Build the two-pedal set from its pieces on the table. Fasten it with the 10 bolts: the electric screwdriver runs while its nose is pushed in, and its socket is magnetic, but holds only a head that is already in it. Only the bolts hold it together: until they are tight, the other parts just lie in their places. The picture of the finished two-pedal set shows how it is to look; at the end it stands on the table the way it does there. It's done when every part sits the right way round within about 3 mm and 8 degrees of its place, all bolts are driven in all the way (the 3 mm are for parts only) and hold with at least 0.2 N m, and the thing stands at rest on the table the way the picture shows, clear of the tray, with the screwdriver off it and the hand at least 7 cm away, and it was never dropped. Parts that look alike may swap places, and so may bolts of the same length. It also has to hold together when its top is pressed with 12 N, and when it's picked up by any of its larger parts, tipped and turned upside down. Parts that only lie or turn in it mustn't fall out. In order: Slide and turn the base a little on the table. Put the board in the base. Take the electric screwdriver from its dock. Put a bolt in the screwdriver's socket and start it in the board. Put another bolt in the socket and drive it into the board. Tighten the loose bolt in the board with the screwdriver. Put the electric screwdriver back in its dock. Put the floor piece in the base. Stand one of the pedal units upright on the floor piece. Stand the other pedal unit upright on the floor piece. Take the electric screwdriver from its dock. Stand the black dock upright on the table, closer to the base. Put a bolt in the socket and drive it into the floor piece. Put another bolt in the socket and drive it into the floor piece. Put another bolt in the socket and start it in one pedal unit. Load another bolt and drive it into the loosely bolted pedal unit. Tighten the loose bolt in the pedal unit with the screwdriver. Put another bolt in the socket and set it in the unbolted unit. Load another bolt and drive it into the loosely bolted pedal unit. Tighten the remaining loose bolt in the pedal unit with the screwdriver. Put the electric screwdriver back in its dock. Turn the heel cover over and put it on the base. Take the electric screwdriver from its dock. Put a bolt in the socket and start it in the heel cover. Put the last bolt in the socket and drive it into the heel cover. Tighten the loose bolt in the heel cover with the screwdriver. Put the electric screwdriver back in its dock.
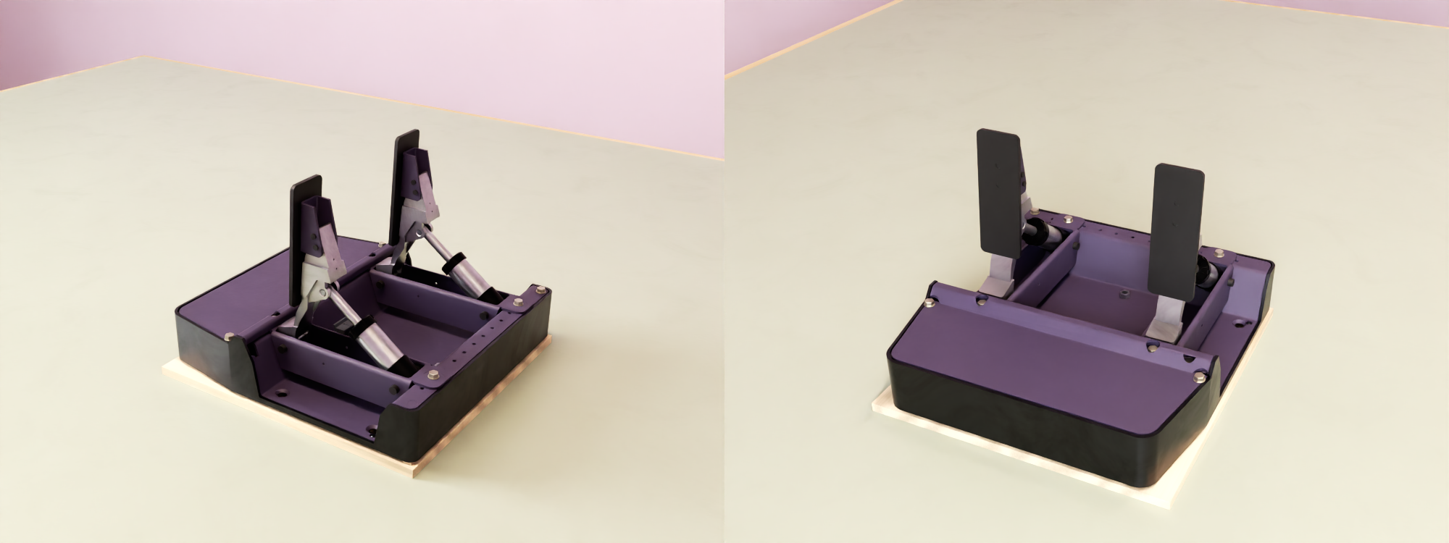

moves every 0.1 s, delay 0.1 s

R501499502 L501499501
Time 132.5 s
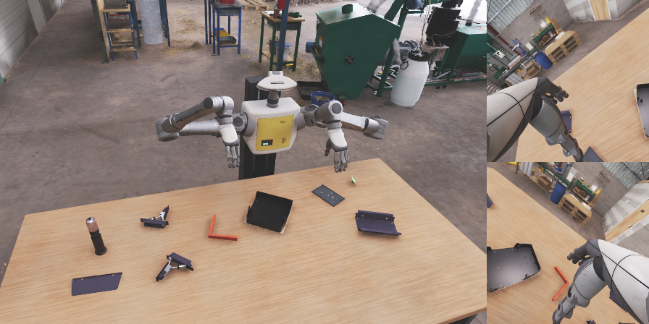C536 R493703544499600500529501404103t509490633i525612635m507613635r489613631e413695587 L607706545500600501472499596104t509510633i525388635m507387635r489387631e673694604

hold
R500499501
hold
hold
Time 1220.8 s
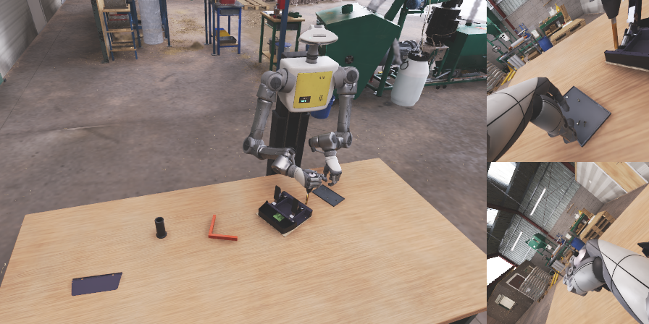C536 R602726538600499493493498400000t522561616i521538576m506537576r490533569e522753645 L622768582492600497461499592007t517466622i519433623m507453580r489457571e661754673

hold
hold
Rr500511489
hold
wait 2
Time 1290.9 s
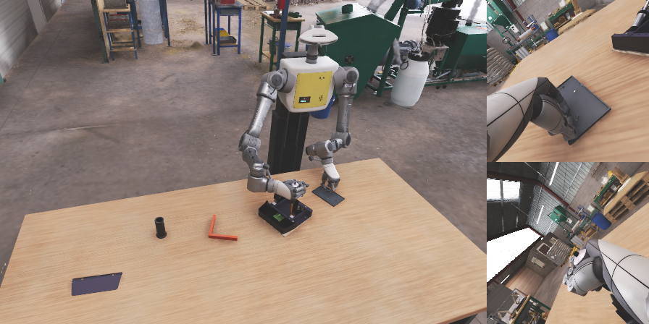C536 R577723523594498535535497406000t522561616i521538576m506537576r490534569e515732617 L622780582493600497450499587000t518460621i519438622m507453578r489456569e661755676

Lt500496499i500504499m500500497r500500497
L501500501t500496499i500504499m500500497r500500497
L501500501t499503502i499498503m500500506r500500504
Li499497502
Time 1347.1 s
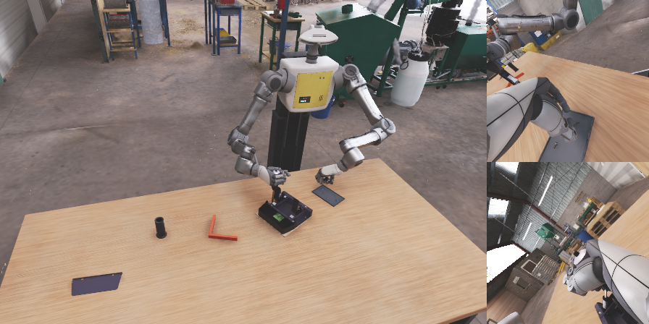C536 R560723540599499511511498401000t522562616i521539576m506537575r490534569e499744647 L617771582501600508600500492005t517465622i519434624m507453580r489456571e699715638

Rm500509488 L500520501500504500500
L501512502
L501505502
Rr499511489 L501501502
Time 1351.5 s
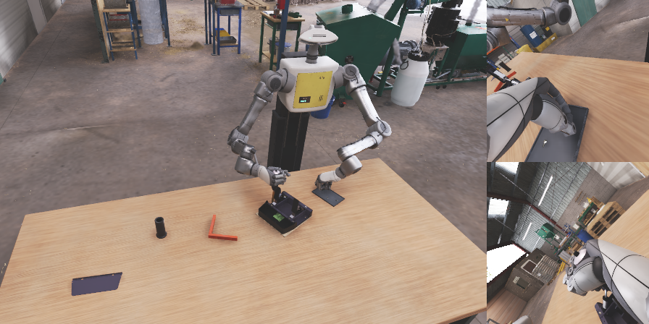C536 R560723540599499511511498401000t522562616i521539576m506537575r490534569e499744647 L617780582501600508599500488000t519456621i520442622m507452571r489454563e695720639

L500496501t500497499i501503499r500501501
Rm499509488r499511490 L500493501i501504499
L500490500t500496499m500500498r500500499
L500489501t500496499m500500497r500499498
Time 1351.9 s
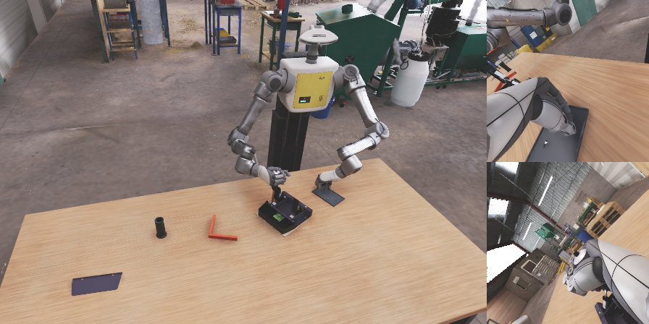C536 R560723540599499511511498401000t522562616i521539576m506537575r490534569e499744647 L617779582501600509599500488000t519455621i520443623m507452572r489455564e695721640

L501500502t500496499i500504498r500499498
Rr500511490 Lt500496498m500499498r500499498
Ri501508485m500509487 Lt500496498
hold
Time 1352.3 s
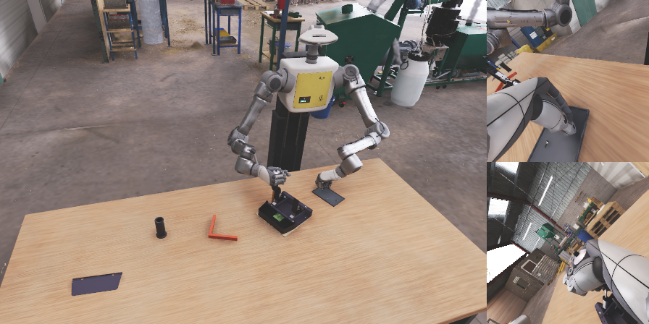C536 R560723540599499511511498401000t522562616i521539576m505537575r490534569e499744647 L617778582501600509599500488000t519455622i520443623m507452569r489454561e695721640

Lt500496499
Lt500496499
Rm501509488 Lt500496499
hold
L500500501
L500502501
L500503501t500497499i500503499m500501501r500500501
L501502502t499503500i499498500m500500502r500502505
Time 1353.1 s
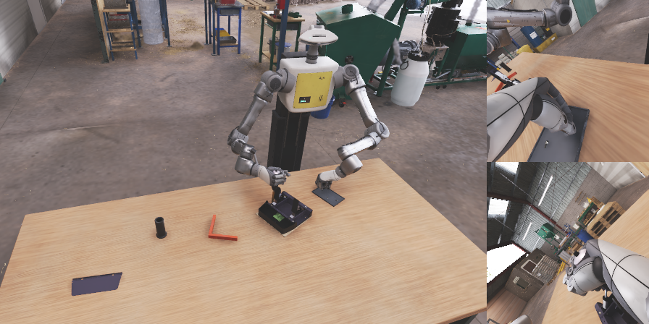C536 R560723540599499511511498401000t522562616i521539576m506537575r490534569e499744647 L617778582501600509599500488000t519455622i520443623m507451568r489454561e695721640

Rm500509488 L501499502t499508501i499493501m500503508r500500507
L501496501t499509501i499492501m500501507r500502509
Rr499511490 L500488500t499506500
L500478501m499500502
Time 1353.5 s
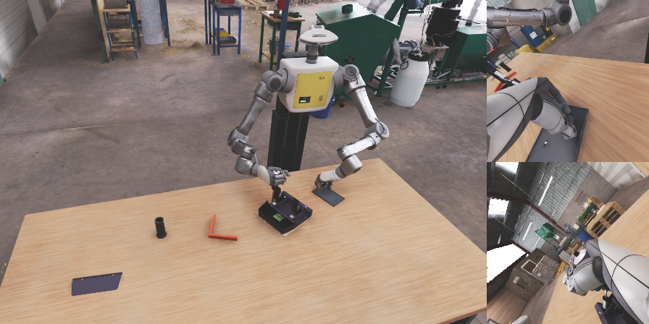C536 R560723540599499511511498401000t522562616i521539576m506537575r490534569e499744647 L617779582501600509599500488000t518462623i519437624m507454575r489455568e695721640

L501474501m499500502
L501477501m500500502
L501485501m500500502
L501492501m500500502
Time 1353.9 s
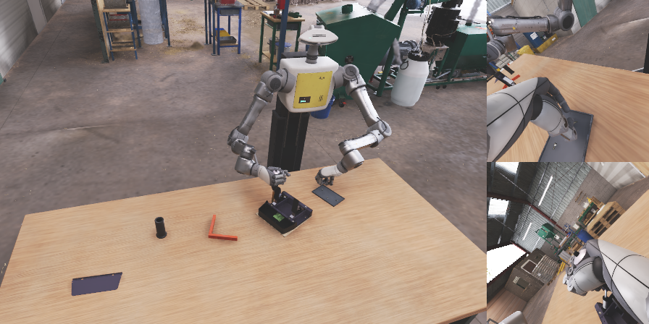C536 R560723541599499511511498401000t522562616i521539576m506537575r490534569e499744647 L617769582501600508599500488005t517464622i519434624m507453578r489456571e697718638

Lm500500502
hold
Rm499509488
hold
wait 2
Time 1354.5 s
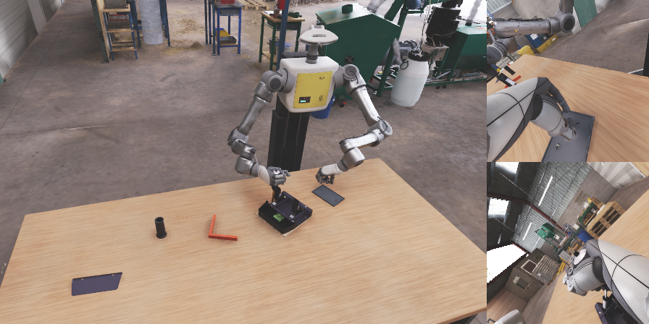C536 R560723540599499511511498401000t522562616i521539576m506537575r490534569e499744647 L617768582501600509599500488004t517464622i518434624m507453580r489456571e697717638

Rm500509488
hold
hold
hold
Rr498511490
hold
hold
hold
Rm501509488r499511490
hold
hold
hold
Rm500509488
Rr500511490
hold
hold
hold
hold
hold
hold
hold
hold
hold
Rr499511490
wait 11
Rm499509488
hold
Rr498511489
Rm500509488
hold
Ri500508485
Rr499511490
hold
hold
hold
L500498501
Rr500511490 L500496501
Rm501509488 L500494501
L500492501
Ri501508484 L500493501500499500500
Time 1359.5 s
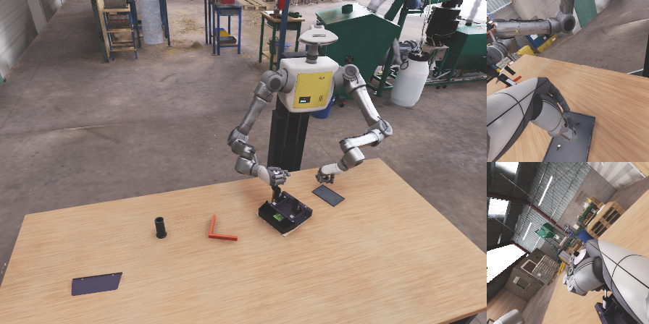C536 R560723540599499511511498401000t522562616i521539576m506537575r490534569e499744647 L617767582501600508599500488004t517464622i518434624m507453580r489456571e697717638

L500495501500498500500
L499500501500497500500
Rm500509488 L499504502500497500500
L499506502500497500500
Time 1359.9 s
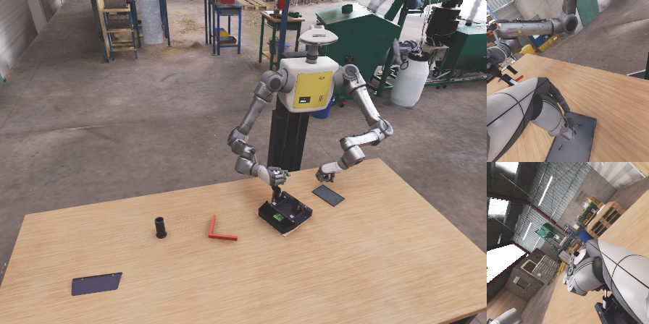C536 R560723540599499511511498401000t522562616i521539576m506537575r490534569e499744647 L617765581501600509600500490004t517464622i518434624m507453580r489456571e698717638

L500506501499497500500
L500504501
hold
hold
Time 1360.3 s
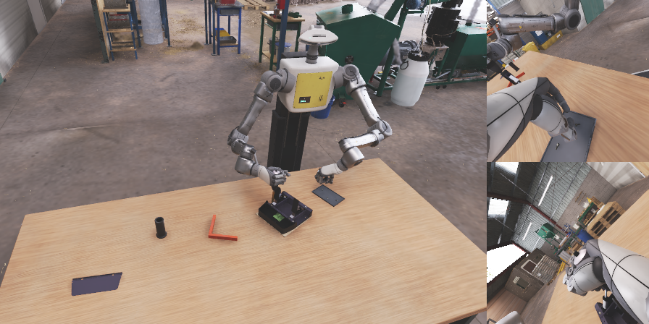C536 R560723540599499511511498401000t522562616i521539576m506537575r490534569e499744647 L616768582501600508600500494004t517464622i518434624m507453580r489456571e697718639

hold
Rr499511490
hold
Ri501508485
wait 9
Rm499509488
hold
hold
hold
hold
Rm500509488
hold
hold
hold
hold
hold
Rm501509488
hold
hold
L501503502
L501508502
Rr498511490 L501515501500501501500
L501520501
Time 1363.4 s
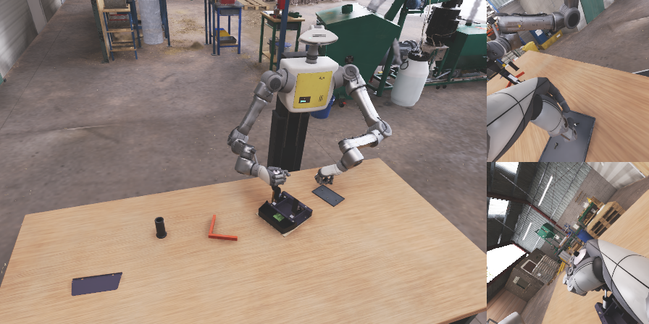C536 R560723540599499511511498401000t522562616i521539576m506537575r490534569e499744647 L616770582501600508600499494004t517464622i518434624m507453580r489456571e697719640

L502519501500501500500
Rm500509489 L501512501
Rr499511490 L501506501
hold
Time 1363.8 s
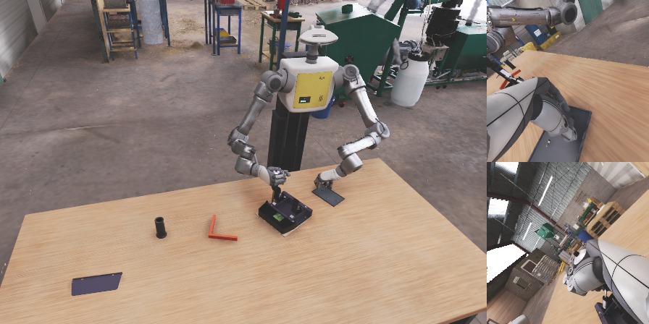C536 R560723540599499511511498401000t522562616i521539576m506537575r490534569e499744647 L617777581501600509600500493004t517464622i518434624m507453580r489456571e695722641

hold
Rm500509488
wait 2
Rr500511490
hold
L500501501
L500503501
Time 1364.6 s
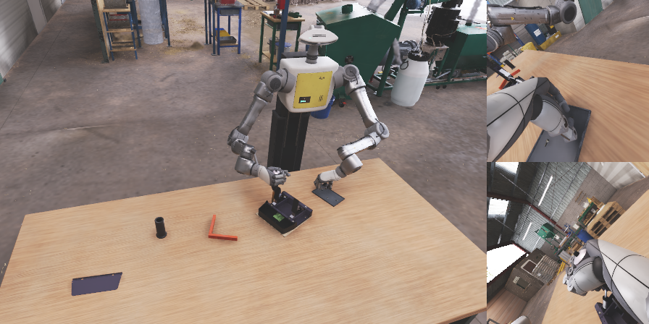C536 R560723540599499511511498401000t522562616i521539576m506537575r490534569e499744647 L617778581501600509600500493004t517464622i518434624m507453580r489456571e695722641

L500505502
L500504502
hold
hold
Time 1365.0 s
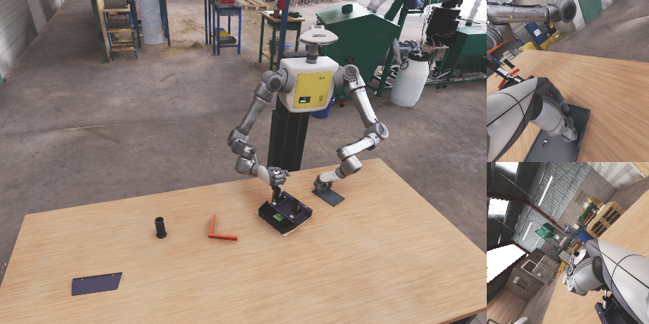C536 R560723540599499511511498401000t522562616i521539576m506537576r490534569e499744647 L616780581501600509600500493004t517464622i519435624m507453580r489456571e694723641

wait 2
Li499499500
hold
Rr499511489
L502499501
hold
Li500499501
Lt500499500i500501501
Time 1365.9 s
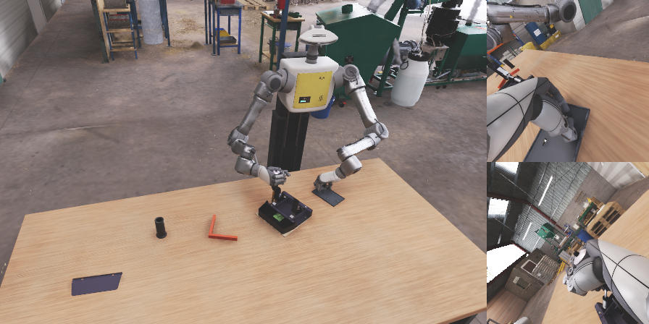C536 R560723540599499511511498401000t522562616i521539576m506537575r490534569e499744647 L617780581501600509600500493004t517464622i518434624m507453580r489456571e694723641

Li500501500
Lt500496499i500504499m500500499r500500499
Lt500493498i501507497m500500496r500500497
Lt500492498i501507497r500500497
Lt500494499i501506498m500500496r500500497
Lt499502502i499498503m500500504r500500503
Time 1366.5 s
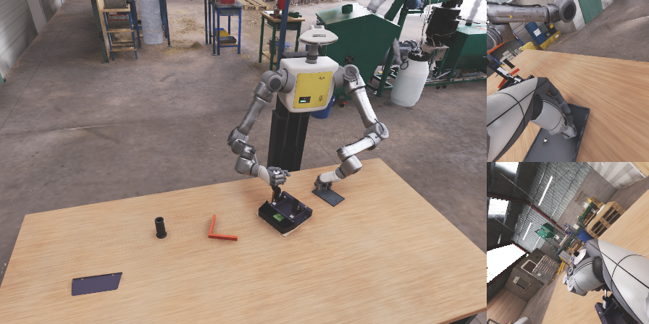C536 R560723540599499511511498401000t522562616i521539576m506537575r490534569e499744647 L617780581501600509600500493000t518458621i519440621m507453576r489456569e694723641

Rr498511490 Lt499503501i499497502
L501500501t500499500i500501500m500499503r500500501
Lt500501501i500500501m500499501r500500501
Lt500500501
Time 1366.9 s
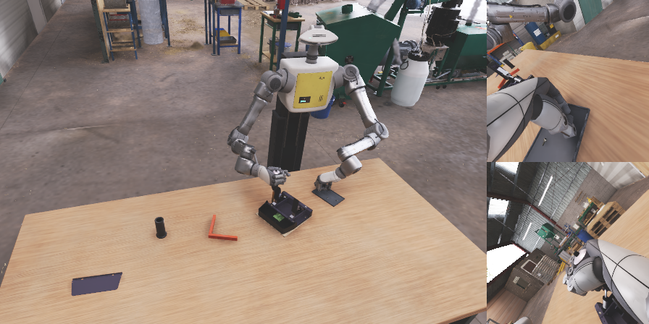C536 R560723540599499511511498401000t522562616i521539576m506537575r490534569e499744647 L617780581501600509600500493000t518458621i519440623m507453579r489456570e694723641

Rr499511490 Lt500497501i500502501r500500501
L501499502t501496500i500504501
hold
Rm500509487 Lt500497499i500502499
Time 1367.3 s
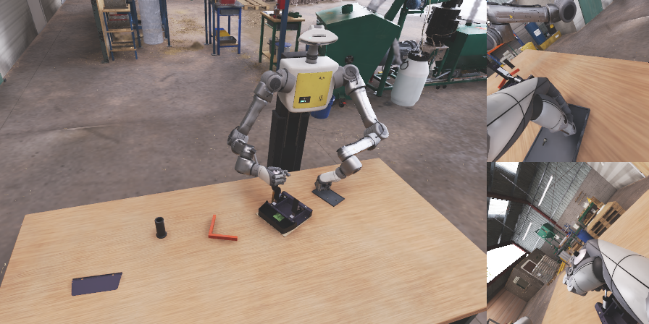C536 R560723540599499511511498401000t522562616i521539576m506537575r490534569e499744647 L617780581501600508600500493000t519456623i519442624m507453580r489456572e694723641

Lt501493498i501505498m500500498r500500498
Lt501490496i501507496m500500496r500500497
Rr500511490 L500500501t501491496r500500497
Lt501492496m500500497r500500497
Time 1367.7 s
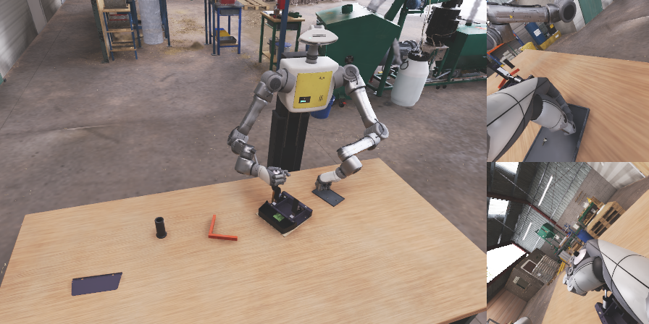C536 R560723540599499511511498401000t522562616i521539576m506537575r490534569e499744647 L617780581501600509600500493000t519454623i519443623m507453577r489456569e695723641

Lt501492496m500500497r500500497e492508503
Lt501492497m500500497r500500497
Lt501492497m500500497r500500497
L501498501t501492497m500500497r500499497
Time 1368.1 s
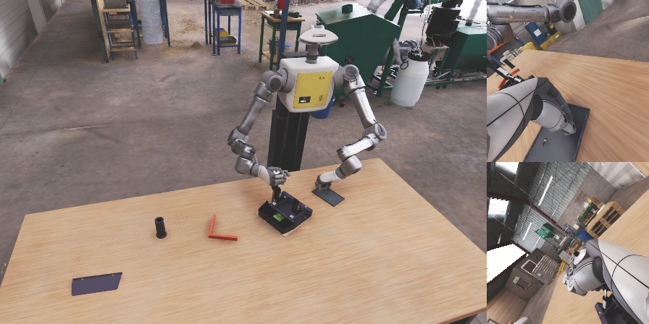C536 R560723540599499511511498401000t522562616i521539576m506537575r490534569e499744647 L617780581501600508600500493000t519455623i520443623m507453573r489456565e693725642

L501495501t501493497i501506497m500500497r500499497
L500491501t501493497m500500497r500499497
L500488502t501494497i501505497m500499497r500499498
L500490502t501494497
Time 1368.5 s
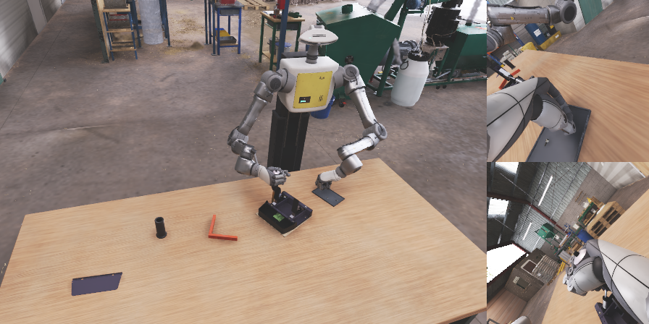C536 R560723540599499511511498401000t522562616i521539576m506537575r490534569e499744647 L617778581501600508600500492000t519454623i519443623m508453569r489455562e694724642

Lt501494497r500498499
Lt501494498i501505498
hold
Rr499511490
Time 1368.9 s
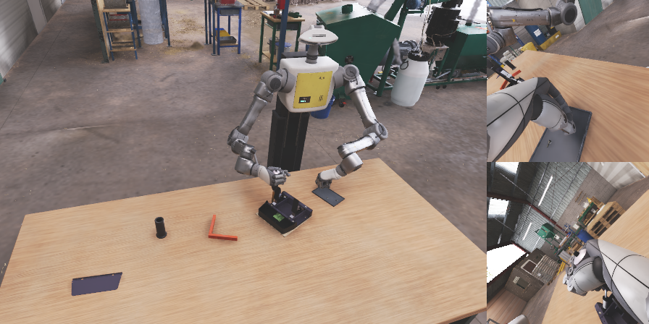C536 R560723540599499511511498401000t522562616i521539576m506537575r490534569e499744647 L617776582501600509600500493000t519454623i520443624m508452568r489453560e694724642

Rm500509488
Lr500501500
Lm499500501
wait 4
L501497501
L501495501499500500500
R501495501 L501492500497501501500r500500501
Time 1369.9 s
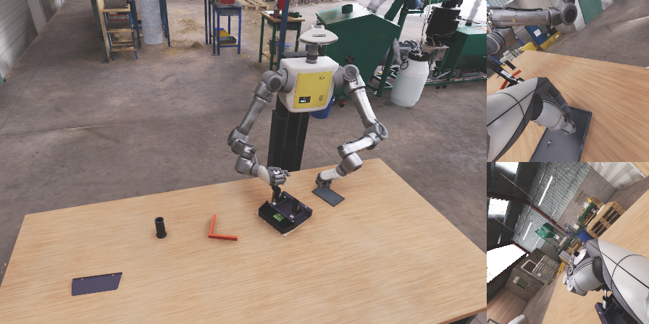C536 R560723540599499511511498401000t522562616i521539576m506537575r490534569e499744647 L617776581501600509600500493000t519454623i520443624m507452569r489454560e694723642

R502490500 L501489499494502502500
R505481498499499501500 L501487497491502504500
R509470495499498501500 L501487496488503506500
R512459493500498501500r498510489 L501488495485504507500
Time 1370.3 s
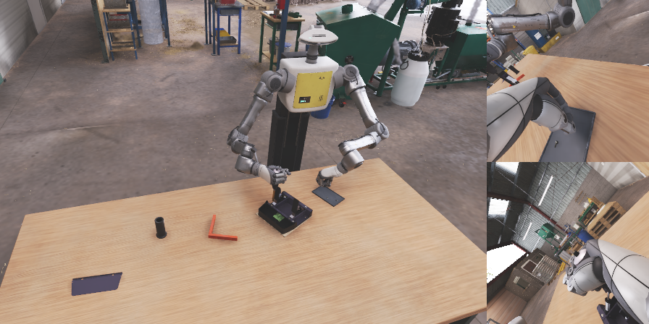C536 R561719540599499511511497401000t522562616i521539576m506537575r490534569e498743645 L617772580498600501600502490000t519454623i520443624m507452569r489454561e697723643

R512451491500497501500 L501489494484504507500
R512447490499497501500 L500489494484505507500
R513446490499497501500r499511490 L500490494484505507500
R514446489 L500490494484505507500
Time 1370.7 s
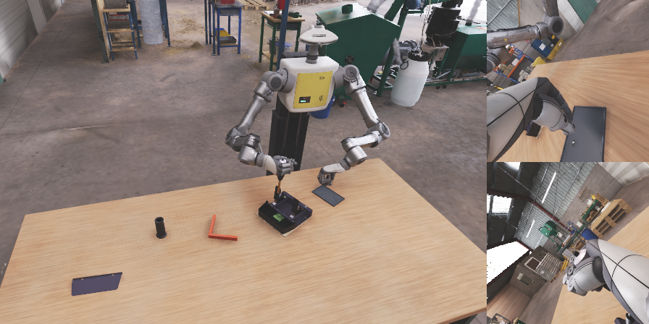C536 R566698535599500516516497401000t522562616i521539576m506537575r490534569e496733631 L616767576485596477598511481000t519454623i520443624m507452569r489454561e702727649

R514445489500498501500 L501489494484505507500
R514446490499497501500 L501490494484505507500
R516450492499496501500 L501490493484506507500
R520457496499494501500 L501491493483506506500
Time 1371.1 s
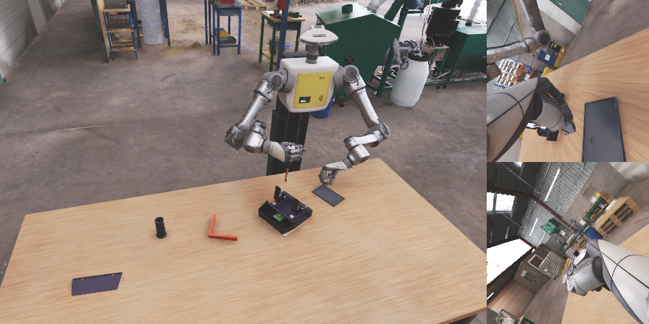C536 R571679530598500520520497402000t522562616i521539576m506537575r490534569e496724621 L615763572474588460595516473000t519454623i520443624m507452569r489454561e704729653

R527466501499492501500 L501490493483506506500
R535477508499488501500r500511490 L501490494484506506500
R543488515499485501500 L501490493484506506500
R548496519500483501500 L501491493484506506500
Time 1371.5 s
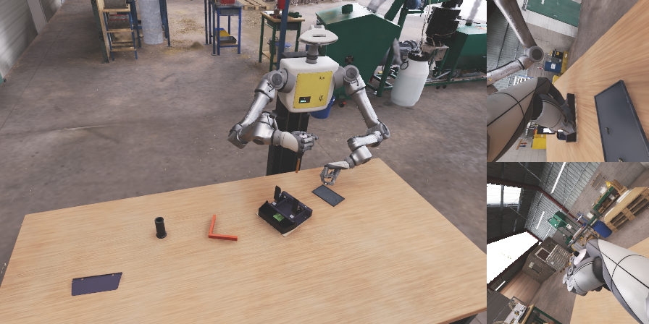C536 R581665530595501532532496405000t522562616i521539576m506537575r490534569e502715609 L615758568462573444590517461000t519454623i520443624m507452569r489454561e705731656

R551498520500482501500 L501491493484507506500
R551498520499482501500 L501490493484507506500
R549500521499482501500 L500490492484507506500
R543505524500484501500 L500490492484507505500
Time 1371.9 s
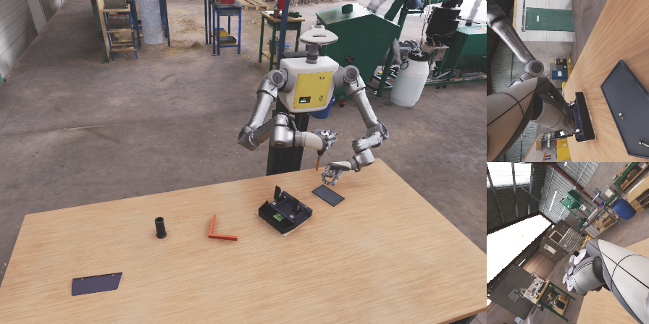C536 R602664537583501555555496417000t522562616i521539576m506537575r490534569e515713600 L615754564450555433584514448000t519454623i520443624m507452569r489454561e704733658

R535513527500487500500 L501491492484507505500
R526522531500489500500r499511490 L500491493484507505500
R516531534500491501500 L500492494486506504500
R509535534500494501500 L500493495489505502500
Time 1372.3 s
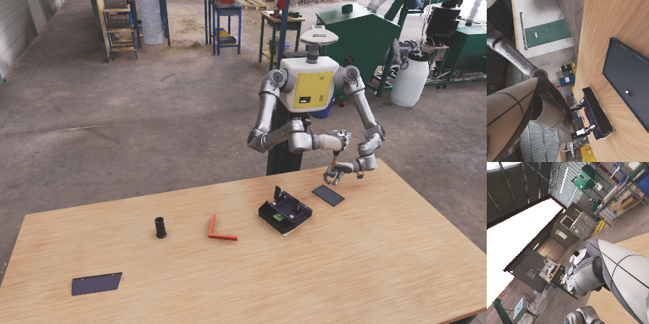C536 R618672550569499573573497431000t522562616i521539576m506537575r490534569e527718600 L614749560438532429577507436000t519454623i520443624m507452569r489454561e700735657

R506533531500495500500 L499495496493503502500
R505526526500496500500 L500496498496502501500i501504498
R503517519499497501500
R501509511499498501500 Lt500495497
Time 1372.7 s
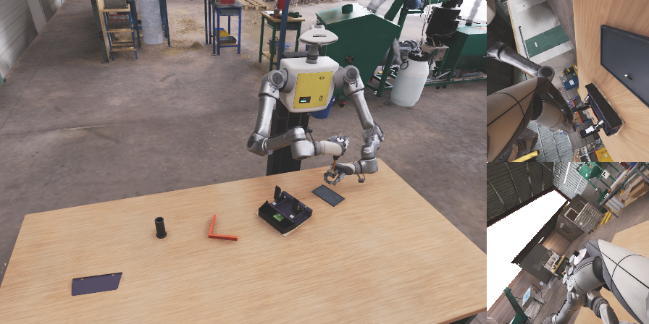C536 R621685562564498577577497436000t522562616i521539576m506537575r490534569e526727607 L614747558434524429574503432000t519454623i520443624m507452569r489454561e698735656

R500503505
R500500502
hold
Ri500508484 L500499501
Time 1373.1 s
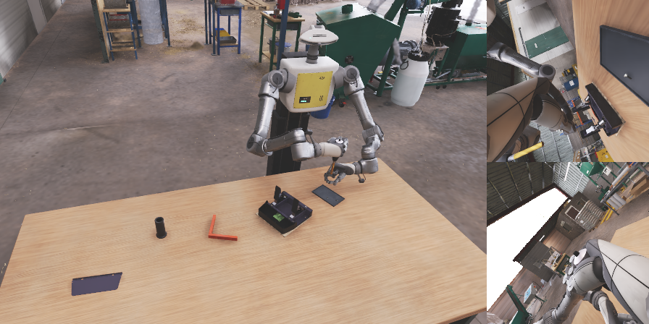C536 R621687563563499578578497437000t522562616i521539576m506537575r490534569e526727608 L614747558434524429574503432000t519454623i520443624m507452569r489454561e698735656

R500498502
hold
R500498502499500500500 Lt501494497
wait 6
Ri501508485 Li500504498
Rr498511490
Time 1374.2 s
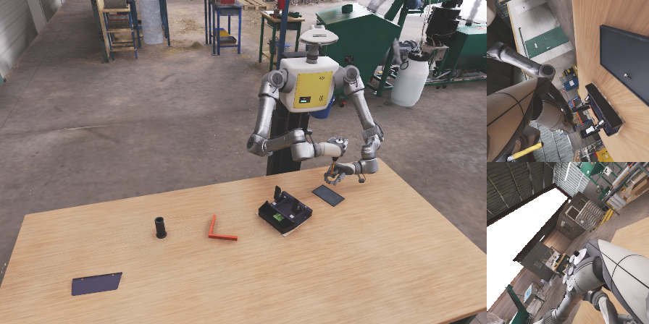C536 R621687563563499578578497437000t522562616i521539576m506537575r490534569e526727608 L614747558434524429574503432000t519454623i520443624m507452569r489454561e698735656

hold
hold
hold
hold
Rr499511490
hold
hold
hold
Rr500511490
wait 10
Lt501494497
Lt501494497
Lt501494497
Lt501494497
Rr499511491 Lt501494497
Lt501494497
Lt501494497
R501500502 Lt501494497
R502502504499502500500 Lt501494497
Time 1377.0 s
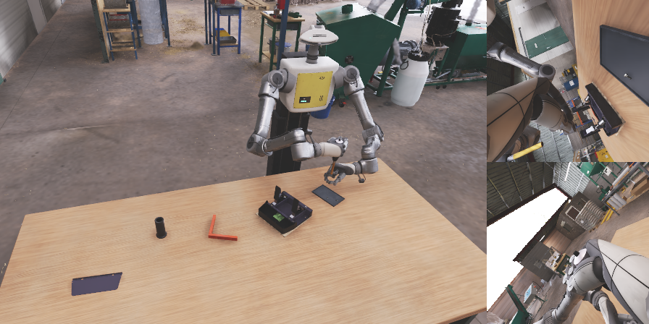C536 R621687563563499578578497437000t522562616i521539576m506537575r490534569e526727608 L614747558434524429574503432000t519454623i519443624m507452569r489454561e698735656

R503506508499504501500 L500499502499500500500t501494497
R505511512499507501500r499511490 Lt501494497
R505516514499508500500 Lt501494497
R505520515499509500500i501508485 Lt501494497
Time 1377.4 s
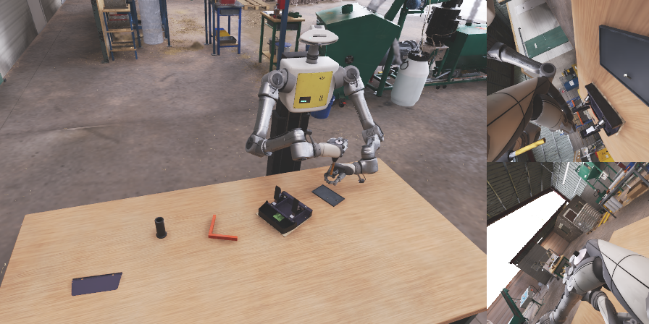C536 R622690565567499574574497433000t522562616i521539576m506537575r490534569e524731611 L614747558434523429574503432000t519454623i519443624m507452569r489454561e698735656

R505520513499509500500 L501499501t501494497
R504517510499506500500 Lt501494497
R503512507500503501500 Lt501494497
R501507503 Lt501494497
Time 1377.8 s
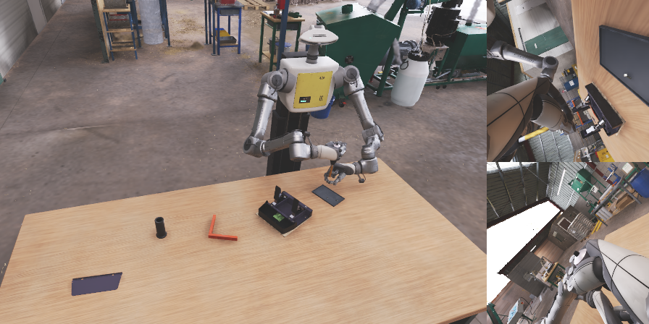C536 R625699570575499566566496425000t522562616i521539576m506537575r490534569e522739622 L614747558434523429574502432000t519454623i519443624m507452569r489454561e698735656

R501504502 Lt501494497
Lt501494497
Lt501494497
Lt501494497
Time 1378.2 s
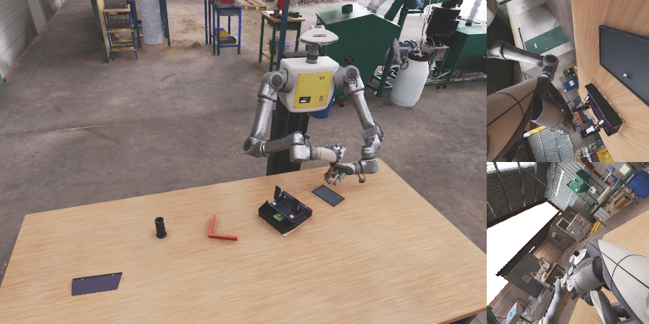C536 R625701570576499565565497424000t522562616i521539576m506537575r490534569e522740622 L614747558434523429574503432000t519454623i519443624m507452569r489454561e698735656

Rr499510490 Lt501494497
Rm501509488 Lt501494497
Lt501494497
Lt501494497
Lt501494497
Lt501494497
Rm500509488 Lt501494497
Lt501494497
Lt501494497
Lt501494497
Lt501494497
Lt501494497
Lt501494497
Lt501494497
Lt501494497
Rm500509488 Lt501494497
Lt501494497
Lt501494497
Lt500494497
L500498501t500494497
L499495501t500494497
L499492502t500494497
L499491502t500494497
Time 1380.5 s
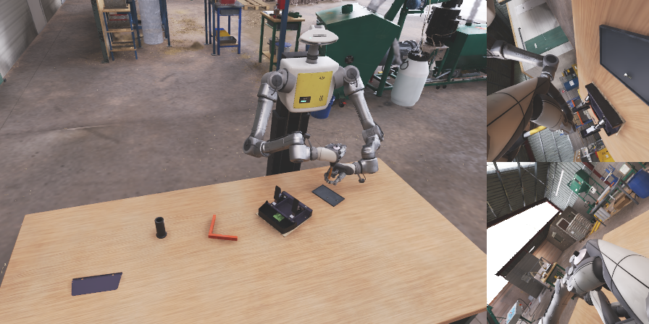C536 R625701570576499565565497424000t522562616i521539576m506537575r490534569e522740622 L614746558434523429574503432000t519454623i519443624m507452569r489454561e698735656

L500492502t500494497
Lt500494497
Rm499509488 Lt500494497
Lt500494497
